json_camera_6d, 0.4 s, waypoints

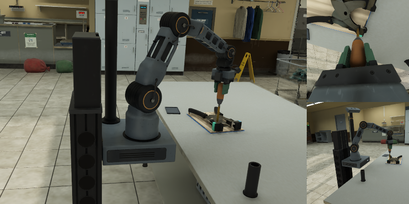R 330 -56 1480, -5 95 29, 70 24 -67, 34. Base. Camera 567, 5 -96 -29
{"arm": {"position": [0.330, -0.056, 1.480], "rotation": [0.714, -0.173, 0.678, 0.698, 0.241, -0.674], "gripper": 0.034}, "base": [0.000, 0.000, 0.000]}

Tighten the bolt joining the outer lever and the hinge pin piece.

{"arm": {"position": [0.330, -0.057, 1.480], "rotation": [0.716, -0.174, 0.676, 0.696, 0.240, -0.676], "gripper": 0.024}, "base": [0.000, 0.000, 0.000]}
